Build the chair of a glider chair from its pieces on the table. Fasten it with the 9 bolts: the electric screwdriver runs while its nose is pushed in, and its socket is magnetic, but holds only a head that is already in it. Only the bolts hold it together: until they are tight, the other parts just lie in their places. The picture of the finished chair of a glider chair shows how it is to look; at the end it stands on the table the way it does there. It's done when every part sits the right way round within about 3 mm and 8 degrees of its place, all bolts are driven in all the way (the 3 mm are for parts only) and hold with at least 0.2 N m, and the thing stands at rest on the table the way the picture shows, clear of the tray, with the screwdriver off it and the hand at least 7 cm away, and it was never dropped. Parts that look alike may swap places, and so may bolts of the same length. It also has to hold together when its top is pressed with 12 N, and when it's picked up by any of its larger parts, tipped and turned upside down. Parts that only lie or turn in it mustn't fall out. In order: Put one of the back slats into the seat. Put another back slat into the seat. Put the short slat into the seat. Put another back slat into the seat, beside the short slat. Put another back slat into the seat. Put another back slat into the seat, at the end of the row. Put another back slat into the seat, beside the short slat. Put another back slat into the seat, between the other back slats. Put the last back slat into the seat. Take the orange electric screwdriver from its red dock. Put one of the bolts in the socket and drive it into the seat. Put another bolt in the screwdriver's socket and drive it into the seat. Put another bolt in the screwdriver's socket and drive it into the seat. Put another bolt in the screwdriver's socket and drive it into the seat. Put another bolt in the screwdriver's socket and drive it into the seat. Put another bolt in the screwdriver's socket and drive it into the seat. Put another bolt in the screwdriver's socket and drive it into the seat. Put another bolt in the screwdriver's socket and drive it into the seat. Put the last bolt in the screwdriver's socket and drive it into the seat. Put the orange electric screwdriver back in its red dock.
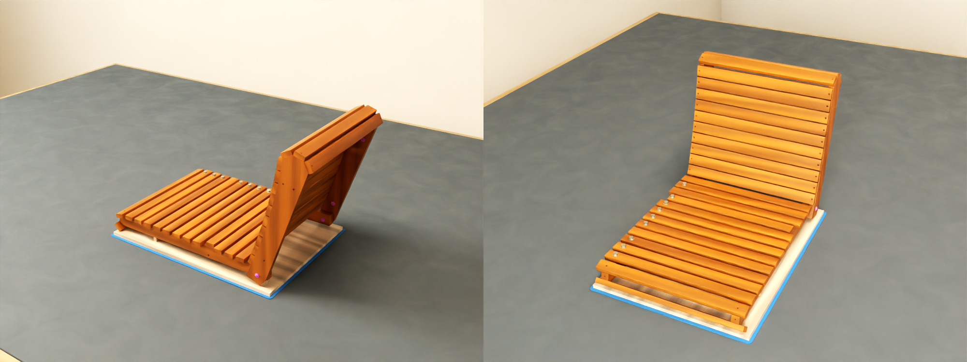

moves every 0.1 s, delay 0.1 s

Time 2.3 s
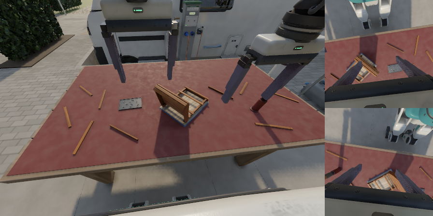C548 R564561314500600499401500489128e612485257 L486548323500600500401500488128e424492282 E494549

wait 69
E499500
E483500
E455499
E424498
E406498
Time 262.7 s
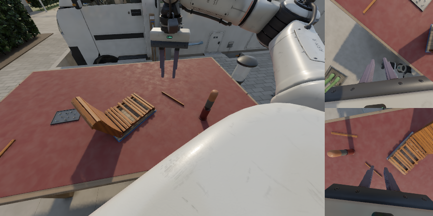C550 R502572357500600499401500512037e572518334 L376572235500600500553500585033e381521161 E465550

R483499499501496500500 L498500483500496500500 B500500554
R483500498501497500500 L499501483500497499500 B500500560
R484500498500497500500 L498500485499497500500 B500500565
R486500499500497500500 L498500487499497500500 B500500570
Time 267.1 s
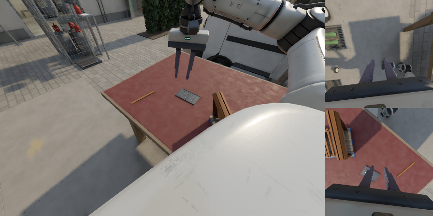C550 R521572357500600499403500525037e588522328 L379572252500600500564500576033e379511177 E465550

R511500499500502500500 L503499510500502500500 B500500433
R511500499500502500500 L503500509500502500500 B500500429
R510500499500502500500 L503500509500502500500 B500500426
R509500498500502500500 L503500508501502500500 B500501422
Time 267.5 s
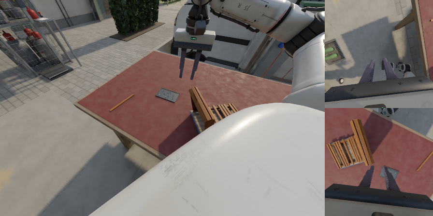C550 R525572356499600500404500527037e588523329 L380572256500600499566500575033e380510177 E465550

R507500499499502499500 L503500507 B500501420
R506499499 L502500505500501500500 B500500418
R506500499500501500500 L502500505500501500500 B500499417
R505500500 L502500504 B500500416
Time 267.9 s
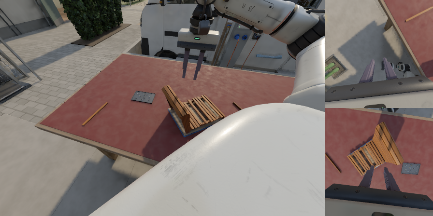C550 R528572356500600499404500529037e590524328 L381572259501600499568500573033e380509179 E465550

R503500500 L501500502500501501500 B500500415
B500500416
B500500417
R499500500 L500500499 B500500418
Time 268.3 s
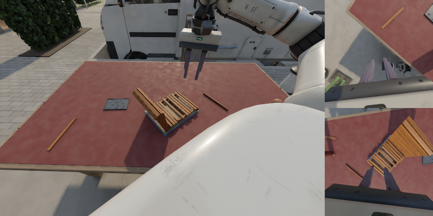C550 R529572356499600499405500530037e591525327 L382572260500600499569501573033e380508181 E465550

L499500498 B500500420
R497500500 L499500497501499500500 B500500422
R495500501 L499500496 B500500425
R494500501500499500500 L498500494500499500500 B500500429
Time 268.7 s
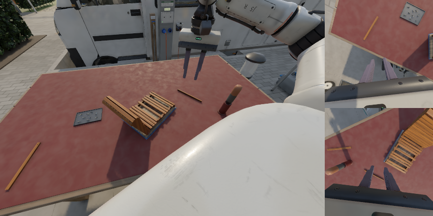C550 R528572356499600499405500530037e591524327 L381572259500600500568500573033e380509180 E465550

R493500501500498500500 L498500493500498500500 B500500433
R492500501500498499500 L498500492 B500500437
R491500501500498499500 L497500492500498500500 B500500442
R490500501500498500500 L496500491500498500500 B500500447
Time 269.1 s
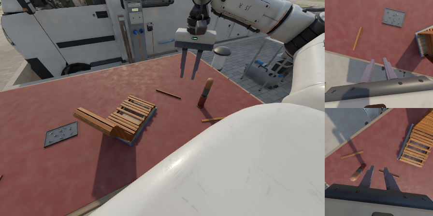C550 R525572356500600499404500527037e589524328 L380572256500600500567500575033e379510178 E465550

R489500501500498500500 L497500490500498500500 B500500453
R488500501500497500500 L497500489500497500500 B500500459
R487500501500497500500 L497500488500497500500 B500500465
R487500501500498500500 L496500488500497500500 B500500471
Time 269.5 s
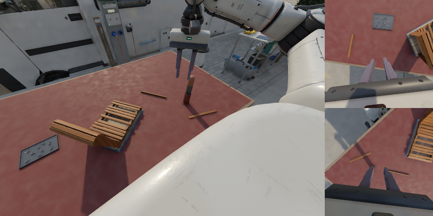C550 R520572357500600499403500524037e586523329 L379572251500600500563500577033e379512175 E465550

R486499501500498500500 L497500488500498500500 B500500477
R485499501500497500500 L497500487500498500500 B500500484
R485500500500497500500 L497500486500497500500 B500500491
R485500500500497500500 L497500486500496500500
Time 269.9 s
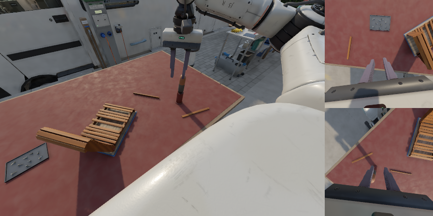C550 R513572357500600499402500520037e581521331 L378572245500600500560500580033e379516170 E465550

R487500500500497500500e490494503 L497500487500497500500
R490500500 L498500491500498500500
R494500500501499500500 L499500495
hold
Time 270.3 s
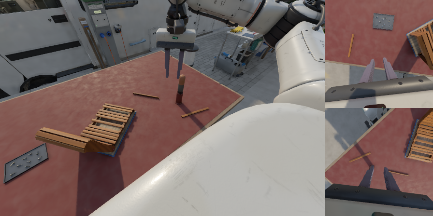C550 R509572357500600499401501517037e578519332 L377572241500600500557500582033e380518167 E465550

hold
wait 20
R500500500500500500504
R502502500500501500500
R506505500500503500500
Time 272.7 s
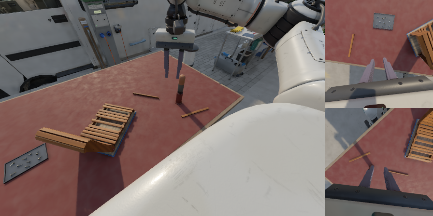C550 R509572357500600499401500517037e578519332 L377572241500600500557500582033e380518167 E465550

R514512500500508500500
R523520499500512500500
R531526500500516500500
R535530500500519500500
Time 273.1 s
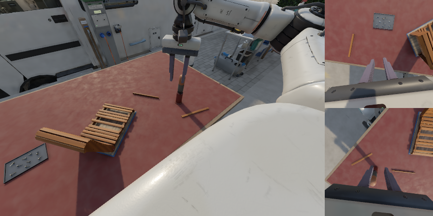C550 R518580357500600500406500533041e587524329 L377572241500600500557500582033e380518167 E465550

R537533500500521500500
R538535500500521500505
R537535500500520500500
R536535498500520500500
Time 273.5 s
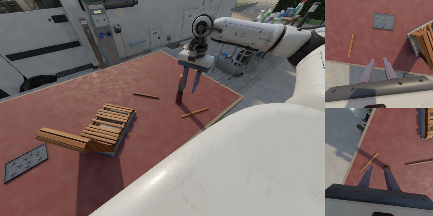C550 R532593357500600500418500558041e597529323 L377572241500600500557500582033e380518167 E465550

R534536498500521500500
R532537500500521500500
R529539501500520500500
R525541500500519500500
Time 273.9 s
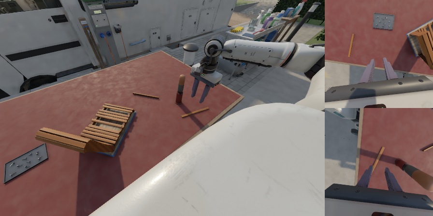C550 R548612357500600499443500582046e608535313 L377572241500600500557500582033e380518167 E465550

R519539499500517500500
R513533500501514500500
R508523500501509500503
R504513500500504500500
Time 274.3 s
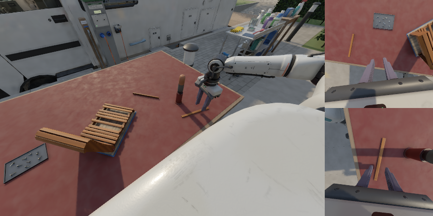C550 R555625357500600500461500592046e610536311 L377572241500600500557500582033e380518167 E465550

R501506500500502500500
hold
R499500500500500500494
hold
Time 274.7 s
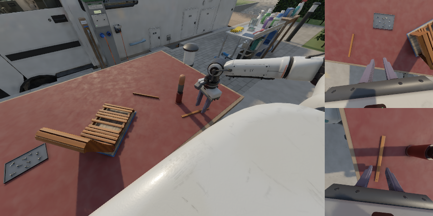C550 R555628357500600500464500593049e610537311 L377572241500600500557500582033e380518167 E465550

hold
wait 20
R500500500500500500497
R499501499
R497504499500500500487
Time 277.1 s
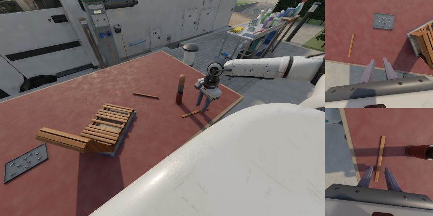C550 R555628357500600500463500593043e610537311 L377572241500600500557500582033e380518167 E465550

R494507498
R493510497500501500496
R494510497
R496508498
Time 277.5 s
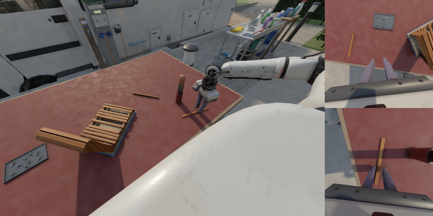C550 R553630356500600500464500593026e608537313 L377572241500600500557500582033e380518167 E465550

R498505498
R499503499
hold
hold
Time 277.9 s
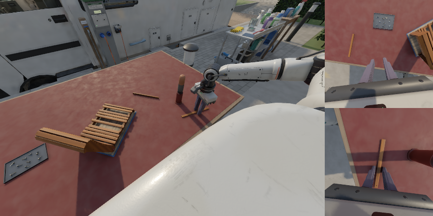C550 R552633355500600500464500593026e607537314 L377572241500600500557500582033e380518167 E465550

hold
hold
hold
R500500500500500500483
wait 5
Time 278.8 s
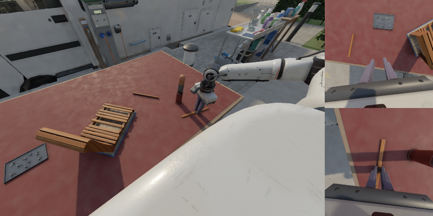C550 R552633355500600500464500593012e607537314 L377572241500600500557500582033e380518167 E465550

hold
R500500500500500500497
R500500500500500500505
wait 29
R500499500
R500497500
R499491500
R499484500500501500500
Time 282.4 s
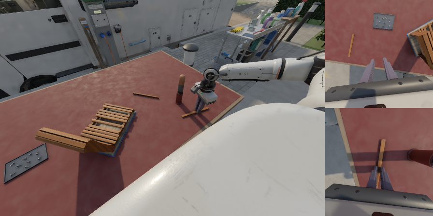C550 R552631355500600500464500593012e608537313 L377572241500600500557500582033e380518167 E465550

R496476498500503500500
R491469495500504500500
R484466492500505499500
R475466488500505499500
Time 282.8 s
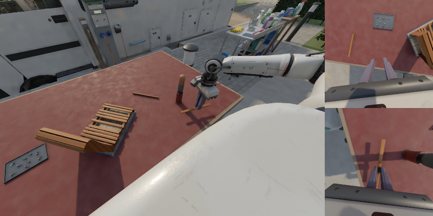C550 R548619353500600500470500595012e609536312 L377572241500600500557500582033e380518167 E465550

R468472485500505500500
R464480483499506500500e483492518
R460488482499506500500
R458493481500505500500e474492523
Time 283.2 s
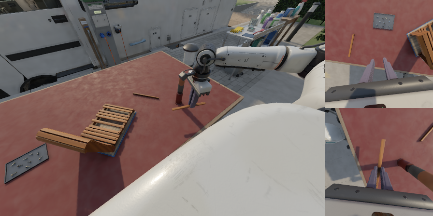C550 R532611346500600500478500598012e601535320 L377574241500600500557500582033e380518167 E465550

R458499480500505500500 Le500505500
R457501479500505501500e467494522
R457504479500506501500 Le500503501
R457504480500506501500e462492520
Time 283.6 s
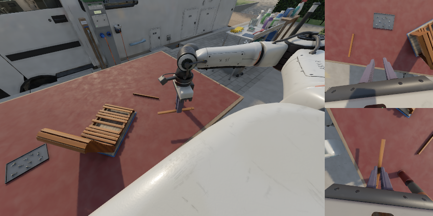C550 R516611338501600501484500599012e591535327 L377574241500600500557500582033e380520167 E465550

R461507481499505500500
R464503485500504501500
R473503488500503501500
R483500492500502501500
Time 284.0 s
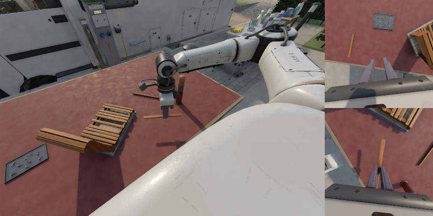C550 R500612331501600500492500600012e574531335 L377573241500600500557500582033e380518167 E465550

R492500496
hold
R500500500
hold
hold
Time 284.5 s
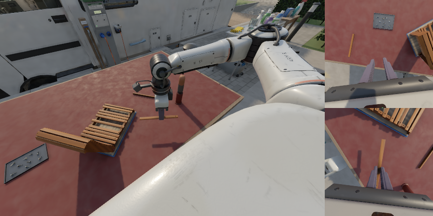C550 R497612329500600500493500600012e570531336 L377573241500600500557500582033e380518167 E465550

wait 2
B503500500
R500500500500501500500 B515500500
B531500500
B544500500
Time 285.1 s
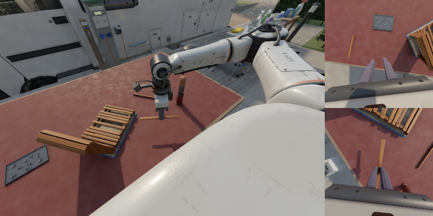C549 R496611329500600501494499600012e570531336 L377573241500600500557500582033e380519166 E465550

B548500500
B544500500
B532500500
B515500500
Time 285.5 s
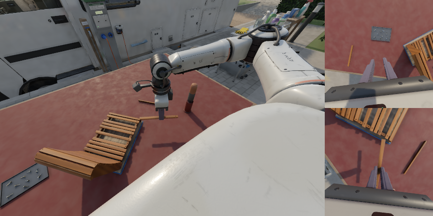C550 R497612329500600500494500600012e571531334 L377573241500600500557500582033e381518165 E465550

hold
hold
hold
hold
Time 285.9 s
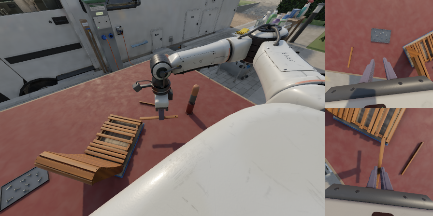C550 R497612329500600500494500600012e569531337 L377573241500600500557500582033e379518167 E465550

hold
hold
hold
hold
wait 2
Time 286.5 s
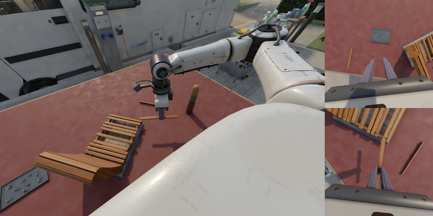C550 R497612329500600500494500600012e570531336 L377573241500600500557500582033e380518167 E465550

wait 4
R496500498500501500500
R490499496
R480500491500503500500
R470501485500505500500
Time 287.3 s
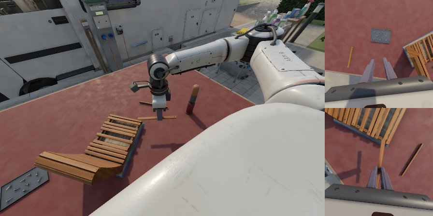C550 R492612327500600500496500600012e565531338 L377573241500600500557500582033e380518167 E465550

R461502480500506500500
R455502478500506501500
R452503478500507501500
R452503478500507501500e447500495
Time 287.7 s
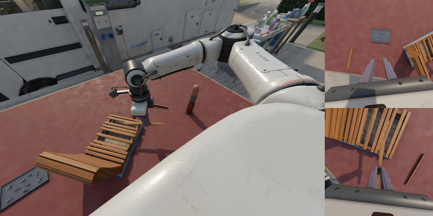C550 R476612319500600500505500600012e550532339 L377573241500600500557500582033e380518167 E465550

R452505478500507501500
R452506479500507501500
R453509479500507501500
R456512480501506501500
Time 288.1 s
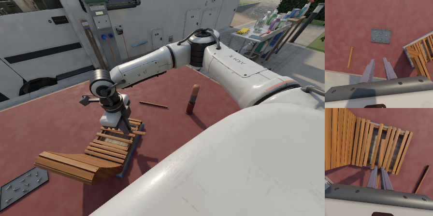C550 R453615308501600500517500599012e521534334 L377573241500600500557500582033e380518167 E465550

R465513484501505501500
R475514489500504501500
R486511494500503501500
R494507497
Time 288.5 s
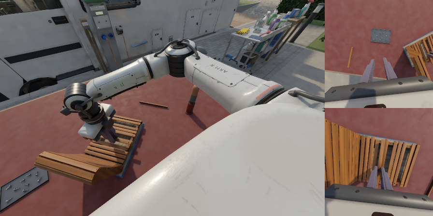C550 R441621303501600500523500597012e510538328 L377573241500600500557500582033e380518167 E465550

hold
R500501500
hold
hold
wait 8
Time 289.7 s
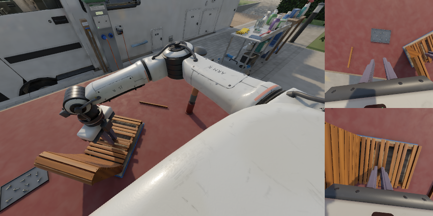C550 R441621303500600501523499597012e509539327 L377573241500600500557500582033e380518167 E465550

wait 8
R500501500
R500503500
R500506500
R500507499
R500506499
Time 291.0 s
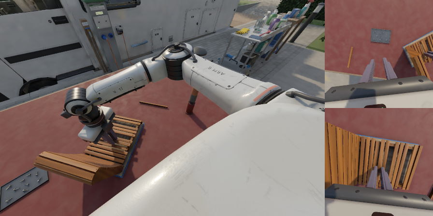C550 R441623303500600501523499597012e509539327 L377573241500600500557500582033e380518167 E465550

R500504500
hold
hold
R500500500
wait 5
R499500501
